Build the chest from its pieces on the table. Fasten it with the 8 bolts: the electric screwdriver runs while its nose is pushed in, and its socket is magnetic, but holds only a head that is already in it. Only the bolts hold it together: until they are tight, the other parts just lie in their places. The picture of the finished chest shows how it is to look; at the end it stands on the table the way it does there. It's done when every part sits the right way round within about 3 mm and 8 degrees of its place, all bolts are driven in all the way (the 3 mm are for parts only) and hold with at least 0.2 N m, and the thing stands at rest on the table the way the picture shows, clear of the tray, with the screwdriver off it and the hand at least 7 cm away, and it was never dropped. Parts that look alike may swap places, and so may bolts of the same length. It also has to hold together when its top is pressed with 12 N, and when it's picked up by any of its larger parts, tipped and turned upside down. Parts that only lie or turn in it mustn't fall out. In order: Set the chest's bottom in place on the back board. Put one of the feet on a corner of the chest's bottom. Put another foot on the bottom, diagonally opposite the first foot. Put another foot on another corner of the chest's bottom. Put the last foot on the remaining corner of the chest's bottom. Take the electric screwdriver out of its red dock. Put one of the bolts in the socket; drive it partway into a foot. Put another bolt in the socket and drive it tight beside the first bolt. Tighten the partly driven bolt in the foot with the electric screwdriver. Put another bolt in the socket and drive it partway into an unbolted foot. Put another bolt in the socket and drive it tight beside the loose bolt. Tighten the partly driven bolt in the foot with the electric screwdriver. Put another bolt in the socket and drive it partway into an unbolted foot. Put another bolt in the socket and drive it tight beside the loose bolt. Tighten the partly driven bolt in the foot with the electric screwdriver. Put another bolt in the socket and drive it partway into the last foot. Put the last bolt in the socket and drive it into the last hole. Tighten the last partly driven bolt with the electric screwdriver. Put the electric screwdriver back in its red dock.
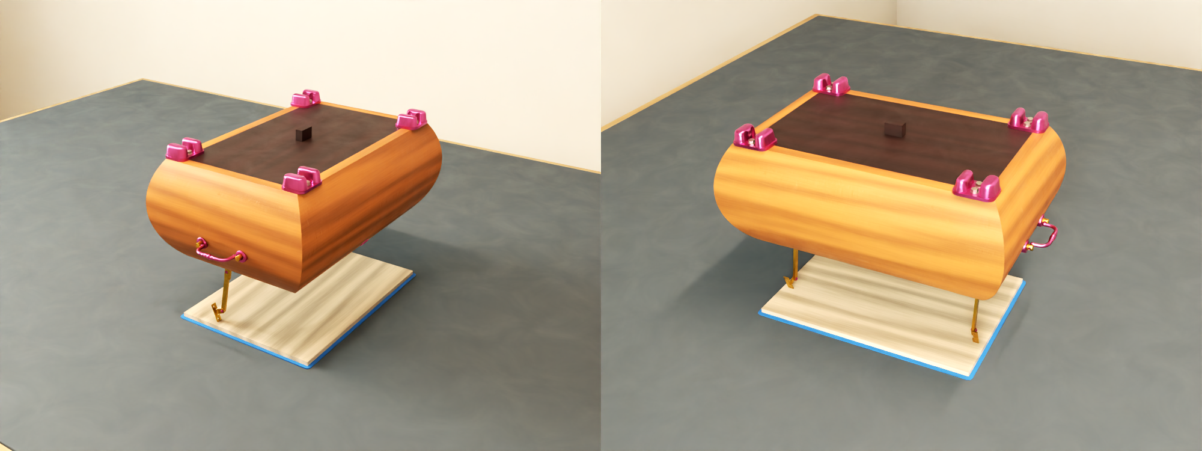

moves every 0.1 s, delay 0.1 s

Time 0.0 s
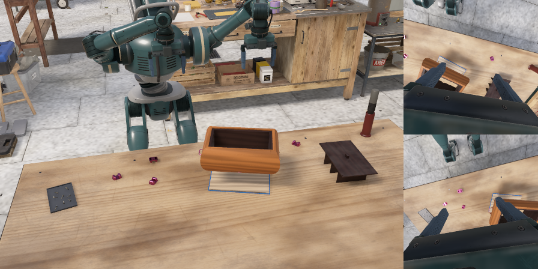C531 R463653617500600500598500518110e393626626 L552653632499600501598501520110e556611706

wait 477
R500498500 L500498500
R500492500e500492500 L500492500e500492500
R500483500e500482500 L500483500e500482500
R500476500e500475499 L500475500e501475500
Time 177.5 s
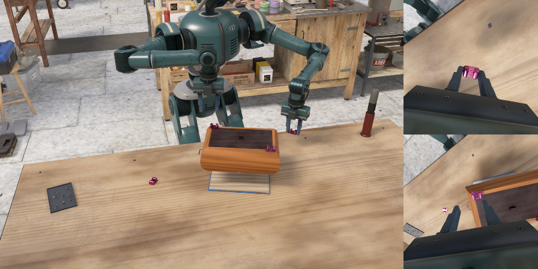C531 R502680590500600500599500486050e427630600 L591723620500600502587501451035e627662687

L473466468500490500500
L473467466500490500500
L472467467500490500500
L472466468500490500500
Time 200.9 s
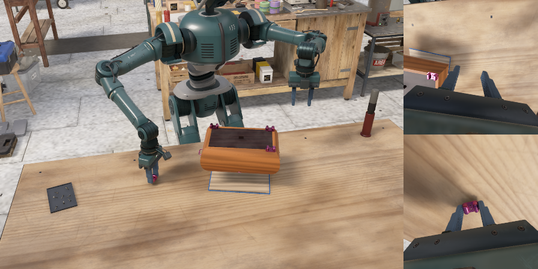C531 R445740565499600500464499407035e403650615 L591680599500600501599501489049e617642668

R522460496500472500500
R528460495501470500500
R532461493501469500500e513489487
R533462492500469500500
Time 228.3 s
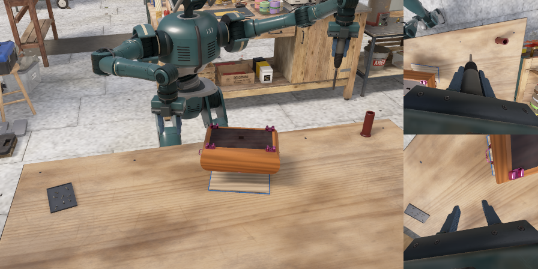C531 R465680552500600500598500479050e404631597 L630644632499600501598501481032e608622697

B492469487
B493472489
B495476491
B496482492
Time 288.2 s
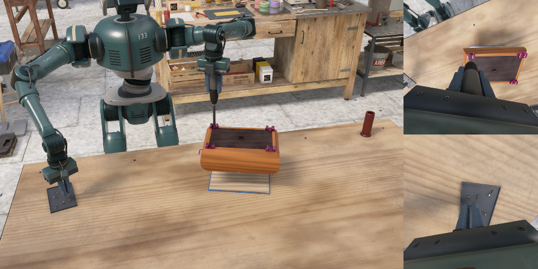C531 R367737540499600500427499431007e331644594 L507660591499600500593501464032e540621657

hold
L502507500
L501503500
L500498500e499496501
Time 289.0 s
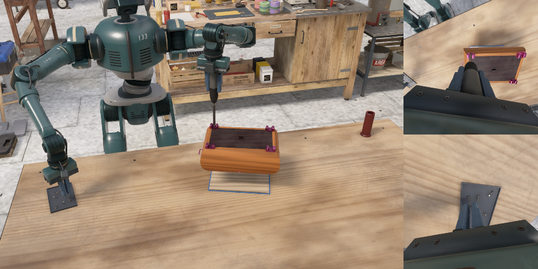C531 R367737540499600500427499431007e331645594 L506658591500600501593501464032e540628654

L499490498
hold
R500501500
hold
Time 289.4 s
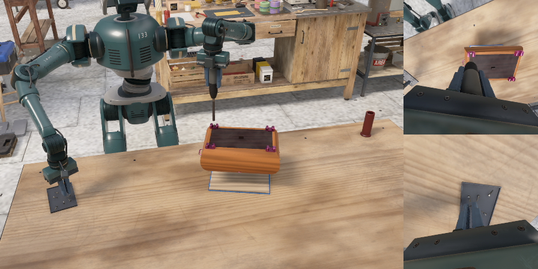C531 R367737540499600500427500431007e332644594 L506654590499600501593501464032e539625653

hold
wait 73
R500504500
R501510500
R502514500
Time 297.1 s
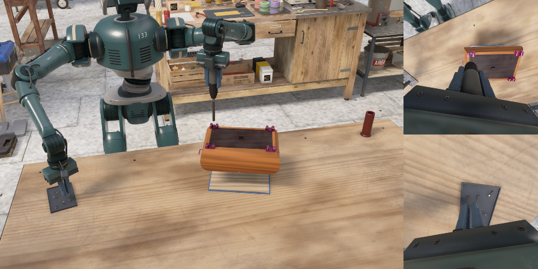C531 R367738540499600500427499431007e332644594 L506654590499600501593501464032e540625653

R502513500
R501511500
R501509500
R501506500
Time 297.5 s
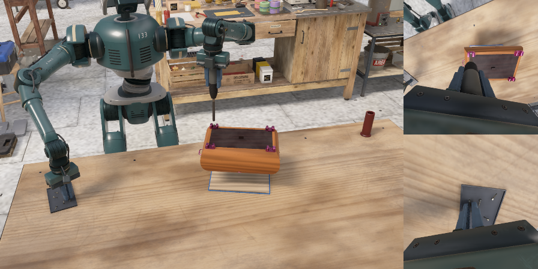C531 R367743540499600501427500431007e334648594 L506654590499600501593501464032e540625653

R500503500
R500501500
hold
R500501501500500500493
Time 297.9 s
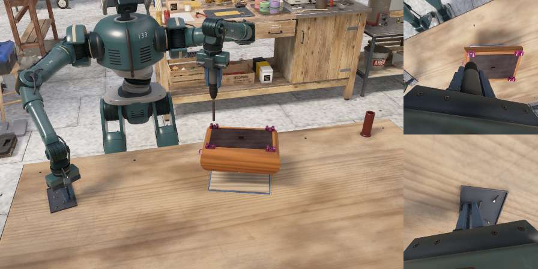C531 R367745540499600500427499431007e335649593 L506654590499600501593501464032e540625653

hold
hold
hold
hold
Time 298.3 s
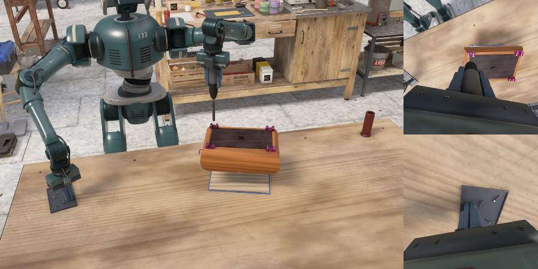C531 R368745540499600500427500431002e334649593 L506654590499600501593501464032e540625653

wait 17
R500497500500500499500 L497498501
R501489500 L491495502e497491501
R509482504501497496500 L482490502
R523478512502493490500 L473485503e491484493
R537478517503489485500 L466481504e489477491
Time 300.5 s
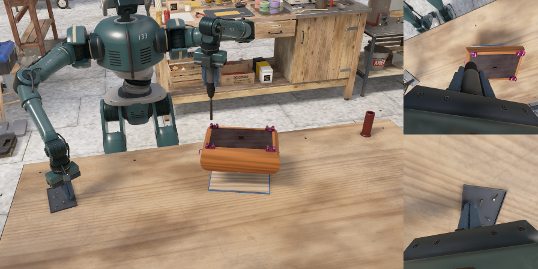C531 R369741541502600501428502430002e332647594 L502653591500600501593501464032e538622652

R544479521503488483500 L460479505
R548481523503487482500 L458479506e483479487
R548480523502487482500 L461482506e482478490
R549479524501488481500 L469487505e485479495
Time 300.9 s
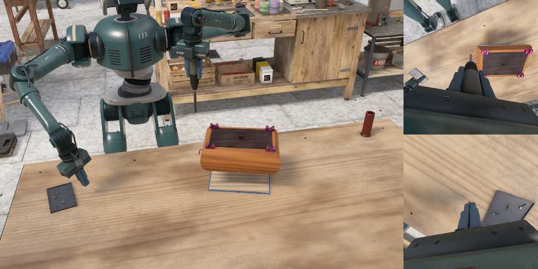C531 R386732549524597507444520420002e328645595 L486645593500600501593501464032e532614647

R548479524500488481500 L481495503
R546480524499489481500 L491501501
R547478523498489480500 L496502500
R547477524498489480500
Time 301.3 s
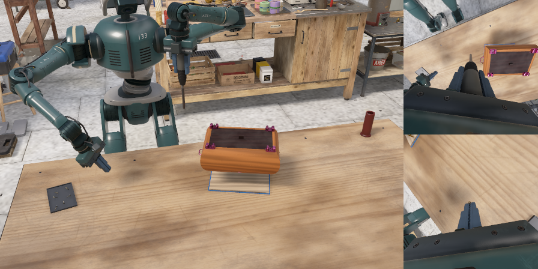C531 R407723559547587513466532412002e327648596 L477642594500600501593501464032e528608645

R548476524498490480500e505511499
R548475523497490480500
R547475523496491480500
R545476523495492480500
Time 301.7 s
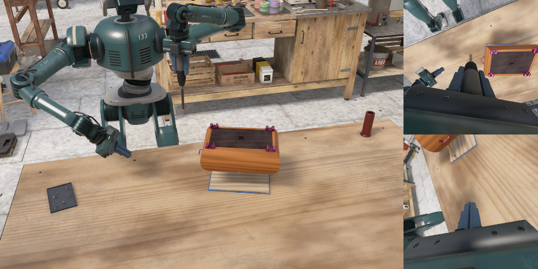C531 R427714569568571520490535407002e328653596 L477642594499600501593501464032e528609645

R545476523495492479500
R546476522494493479500
R547477523494494479500 L500499500
R547477523494495479500
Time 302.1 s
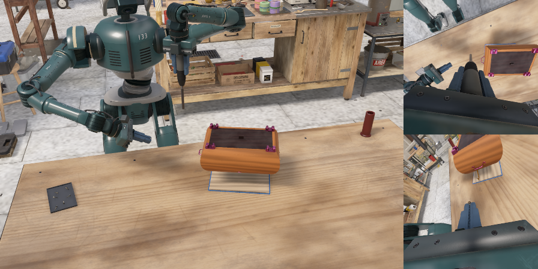C531 R447703579583550524511528405002e334662596 L477642594499600501593501464032e528609645

R546476521493496479500
R543476519493497480500
R539478519493497481500
R532482517494498483500
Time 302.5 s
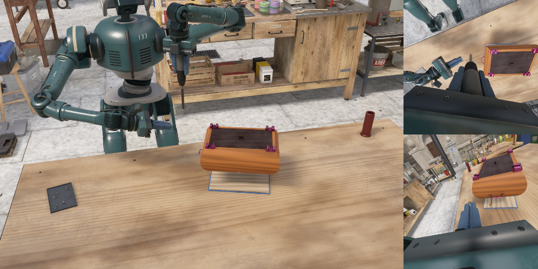C531 R466693588593526526523513404002e344674598 L477642594499600501593501464032e528608645

R523487512496499488500
R513493508498500493500
R507496505499500497500
R504498503499500498500
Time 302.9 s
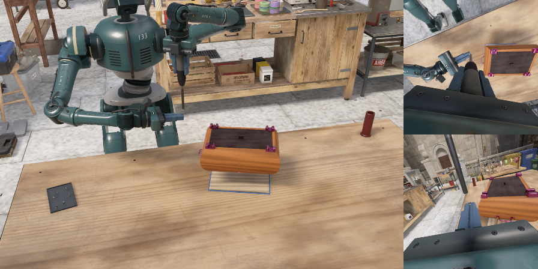C531 R477687593596510527527502404002e352683601 L477642594499600501593501464032e528608645

R502498502
hold
hold
hold
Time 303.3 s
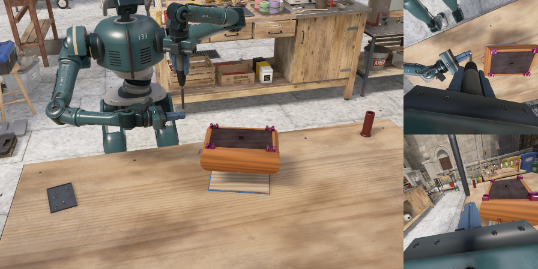C531 R478687594596508527527501404002e353684602 L477642594499600501593501464032e528608645

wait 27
L500502500
L500507501
L500510502
L501509501
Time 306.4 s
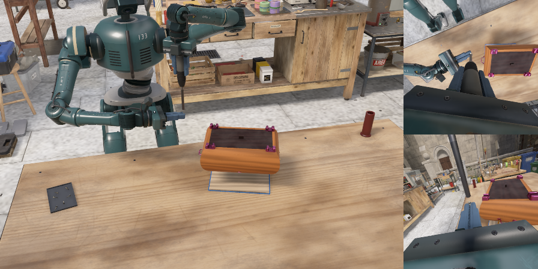C531 R478687594596509527527501404002e353684602 L477644594499600501593501464032e528609645

L500507500
L500506500
R500498500 L500506500
L500507501
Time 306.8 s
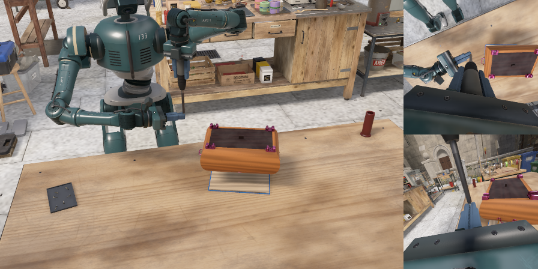C531 R478687594596509527527501404002e353684602 L477647594500600501593501464032e529611645

L500507501
hold
hold
hold
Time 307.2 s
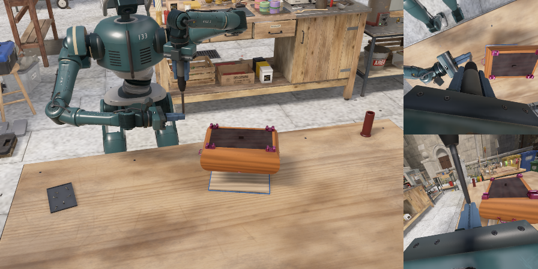C531 R478688594596510527527501404002e353683602 L477648595499600501593501464032e530611645

L499502500
L500498500e500496501
L500497501
L500499501
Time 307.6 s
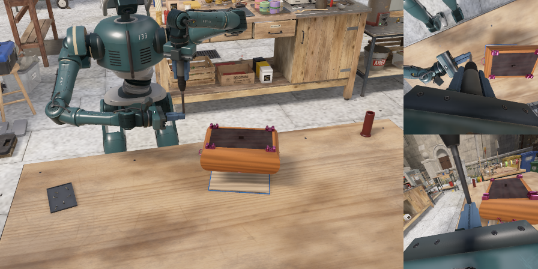C531 R478687594596509527527501404002e353683602 L477647594500600501593501464032e529610645

hold
L501501500
hold
hold
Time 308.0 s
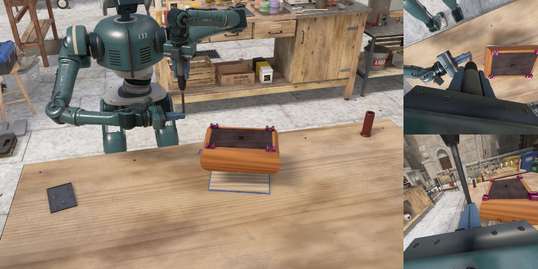C531 R478687594596509527527501404002e353683602 L477647594500600501593501464032e529610646

hold
hold
hold
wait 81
R500499500500500499515
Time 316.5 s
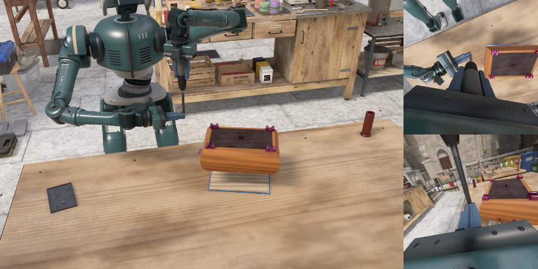C531 R478687594596509527527501404002e353683602 L477647594499600501593501464032e530610646

R500500500500500499506 L500500500
R500500500500500500504 L500499501
hold
R499500500
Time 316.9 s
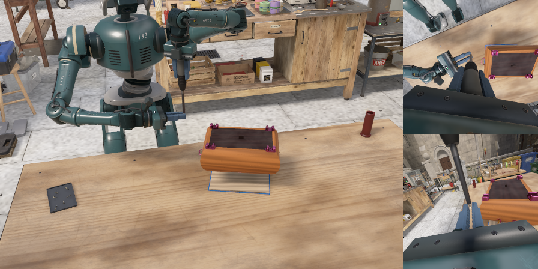C531 R478687594596509527527501404008e353684602 L477647595499600501593501464032e530610646

R494500499
R486500496
R476503492499500503500e479492498 L502497499
R468509488496499507500 L505493499
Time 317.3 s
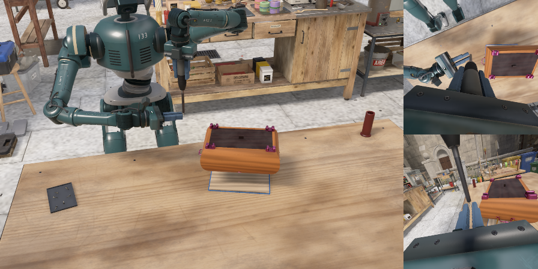C531 R474687593596509527527501404008e351683602 L477647595499600501593501464032e530610646

R461516485493499511500 L513494496
R456522482491499515500 L525500493
R455524480490498516500 L536508491
R456524479490498517500 L541511489
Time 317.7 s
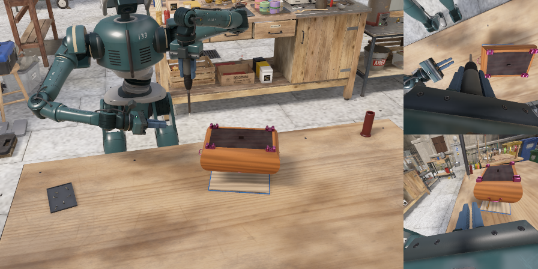C531 R457694586592529526528495404008e338675600 L485646593499600501593501464032e531611647

R456523479490497517500 L541512488
R455522479490497517500e481475498 L538512489e509508509
R455523479490497517500 L529510492
R454524479490497517500 L518506495
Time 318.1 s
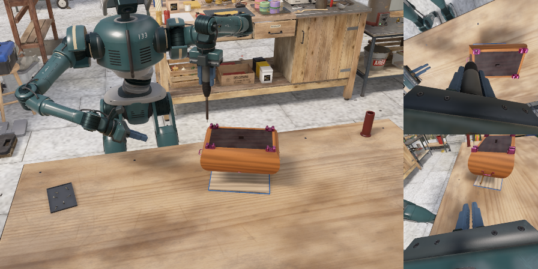C531 R438704577581554523534489407008e329665600 L502652588499600501593501464032e536616652

R454525479491496517500 L509503498
R453525478491496517500 L505501498
R453524478491496517500 L503500499
R453522478492496517500 L502500500
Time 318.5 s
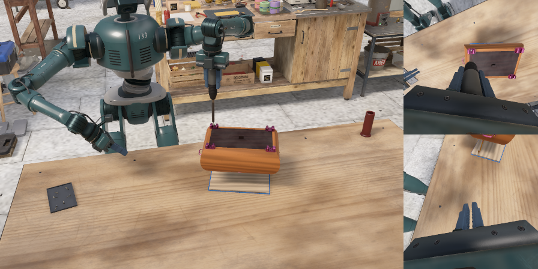C531 R419714568565574518542485410008e323659600 L506654587499600501593501464032e537618653

R454521479492495517500
R454520479492495517500e497488499 L500499500
R454520480493495518500
R453519478493495518500
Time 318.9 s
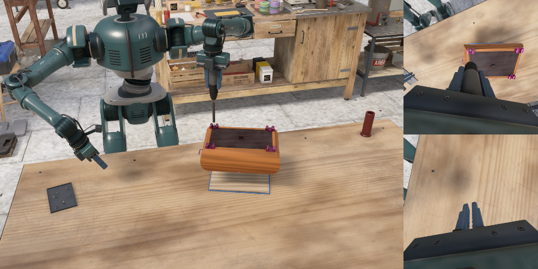C531 R399723559543589512551487415008e321655601 L506654587499600501593501464032e537618653

R454520478493495518500
R453520478493495518500
R455519479494495517500
R458517481494495516500
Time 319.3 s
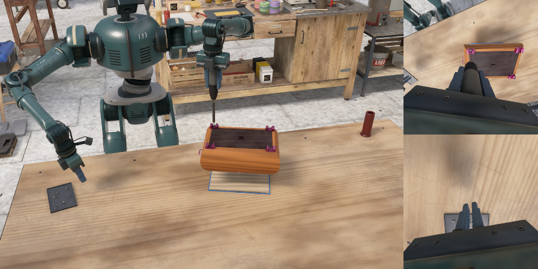C531 R379731549518598505560493420008e321653600 L506654587499600501593501464032e537618653

R466514485496496513500
R477510490497497509500
R487506494498498505500
R493503497499499503500
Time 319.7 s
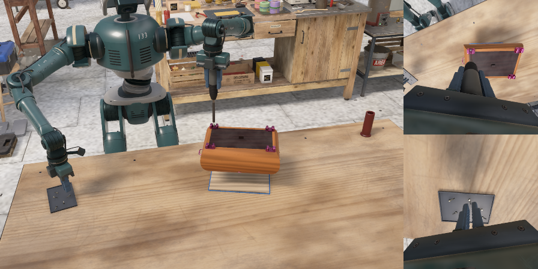C531 R367736544502600500565499424008e323653599 L506654587499600501593501464032e537618653

R497502498
R498501499
hold
hold
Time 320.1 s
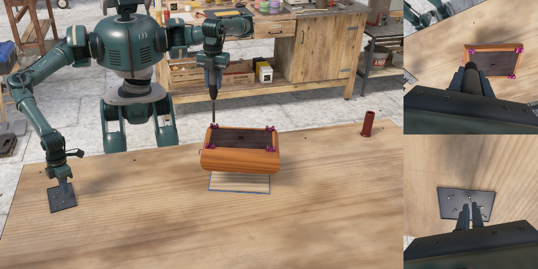C531 R365737543500600500566500424008e323653599 L506654587499600501593501464032e537618653

hold
R500500500
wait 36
L500501501
L500503502
L501504503
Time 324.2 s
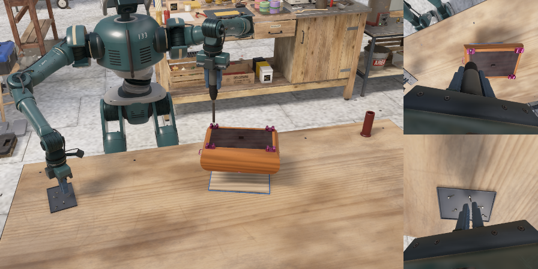C531 R365737543500600500566500424008e323653599 L506654587500600501593501464032e537618653

L501504502
L500504501
L500503501
hold
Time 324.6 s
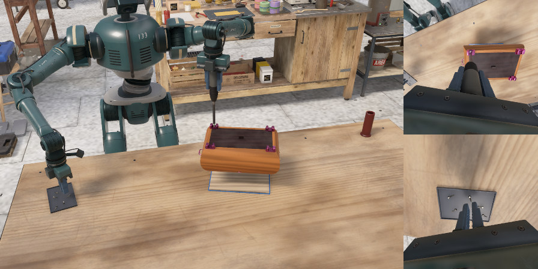C531 R365737543500600500566500424008e323653599 L506656588499600501593501464032e538619654

L500500500
L500500500
L499500500
hold
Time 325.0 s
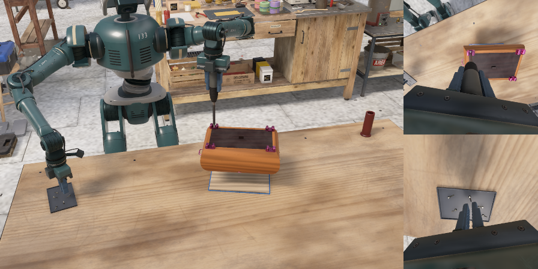C531 R365737543500600500566500424008e323653599 L506657588499600501593501464032e538619654

L500500500
hold
L500500501
L500501501
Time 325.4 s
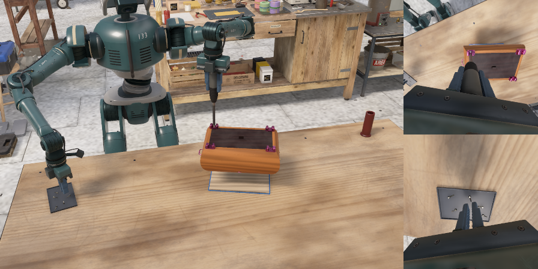C531 R365737543500600500566500424008e323653599 L506657588499600501593501464032e538619654

L500501500
L500501500
L500501500
L500501500
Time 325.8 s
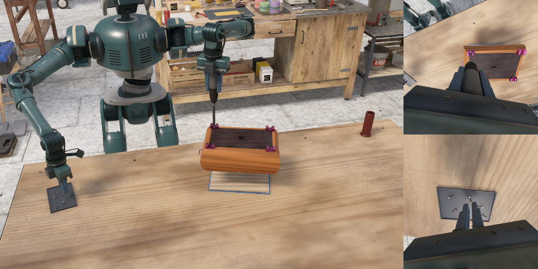C531 R365737543500600500566500424008e323653599 L506658588499600501593501464032e539620654

hold
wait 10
L500500500
hold
hold
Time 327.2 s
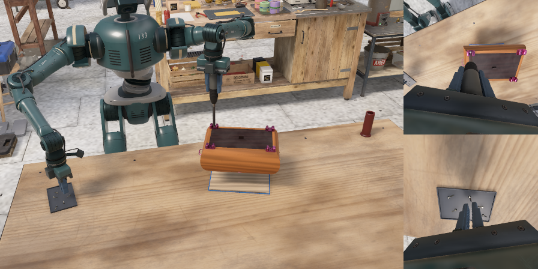C531 R365737543500600500566500424008e323653599 L506658588499600501593501464032e539620654

L501500500
L501500501
hold
L499500501
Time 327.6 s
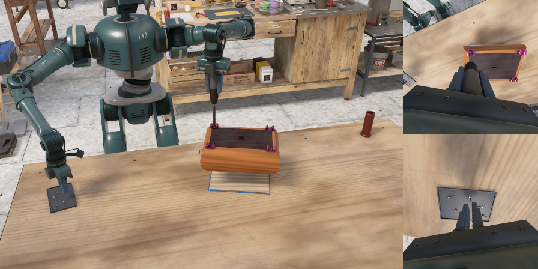C531 R365737543500600500566500424008e323653599 L507659588499600501593501464032e539620654

L499500501
hold
L499500500
hold
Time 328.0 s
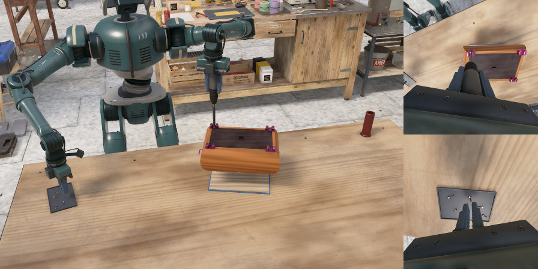C531 R365737543500600500566500424008e323653599 L506659588500600501593501464032e539620654

hold
L500500499
hold
hold
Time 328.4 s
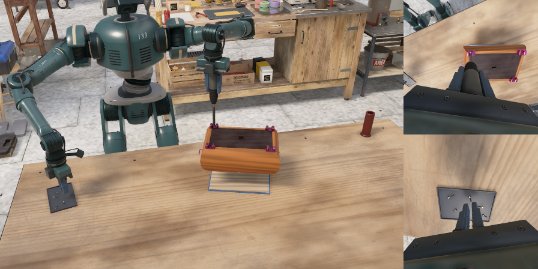C531 R365737543500600500566500424008e323653599 L506659588500600501593501464032e539620654

hold
L501500500
hold
hold
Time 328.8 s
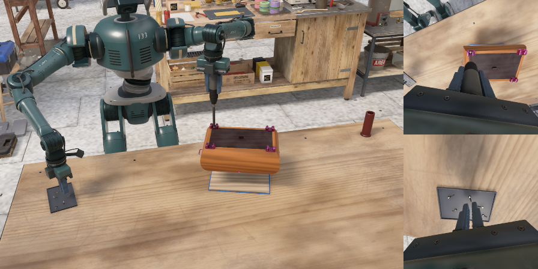C531 R365737543500600500566500424008e323653599 L506659588499600501593501464032e539620654

L500500501
L499500501
hold
hold
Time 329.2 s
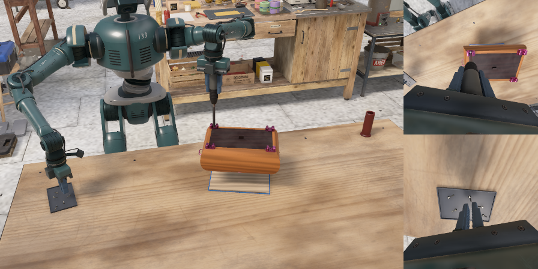C531 R365737543500600500566500424008e323653599 L506659588499600501593501464032e539620654

hold
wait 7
L500503500
L501504501
L501505501
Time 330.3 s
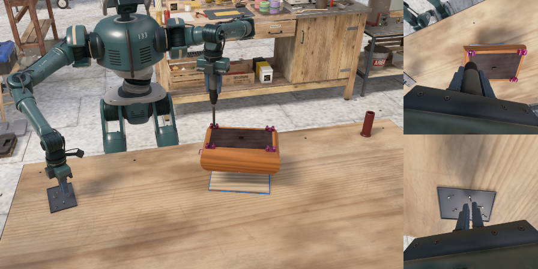C531 R365737543500600500566500424008e323653599 L506659588500600501593500464032e539620654

L501505501
L501505501
L501506501
hold
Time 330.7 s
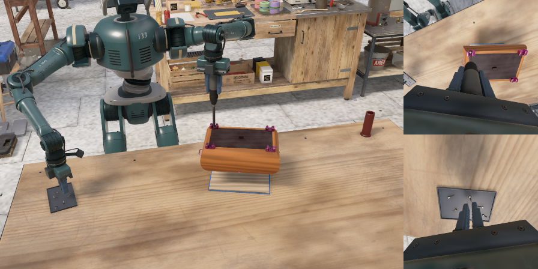C531 R365737543500600500566500424008e323653599 L506660588499600500593501464032e539621655

L500506500
hold
L501506499
hold
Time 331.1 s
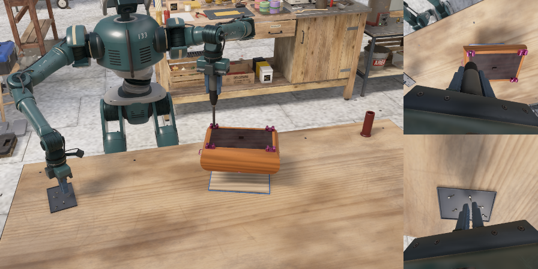C531 R365737543500600500566500424008e323653599 L506660588500600500593500464032e539621655

L501506500
L501506501
L501507501
hold
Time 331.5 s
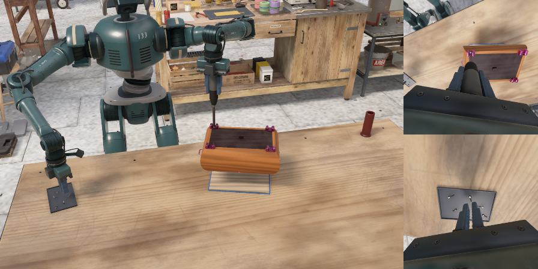C531 R365737543500600500566500424008e323653599 L506660588499600500593501464032e539621655

L501506500
hold
hold
hold
